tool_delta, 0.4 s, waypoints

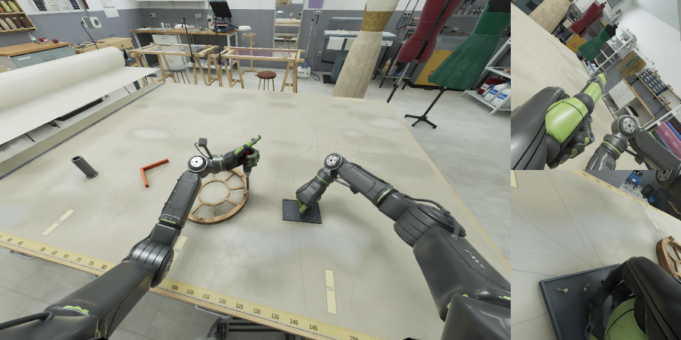R 201 606 368, -6 100 -4, -82 -7 -56, 0, tips 18 41 105, 19 54 107, 6 44 64, -10 41 57, -21 41 52. L 29 390 435, 93 4 -38, -38 4 -92, 0, tips 65 -95 79, 23 -33 65, 5 -31 66, -11 -31 66, -29 -45 76. Base. Head 0 45. Camera 1365, 0 71 70, 100 0 0

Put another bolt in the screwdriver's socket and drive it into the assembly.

R501500490500500500501t501505498i501495497m500501500r499502499l500501500 L500500500t499499500i500497496m500496493r500497494l500500498 B500500500
